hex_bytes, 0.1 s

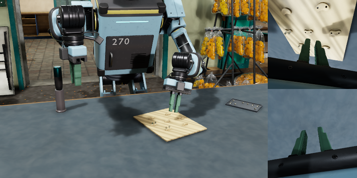R -193 275 888, 0 100 -1, 50 -1 -87, 26. L 165 454 1065, -18 90 -39, 97 23 9, 12. Base. Camera 513, 0 32 95, 100 0 0

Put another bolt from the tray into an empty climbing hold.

800800800800800800C2C80A8FB78985D7D768AE36800800800
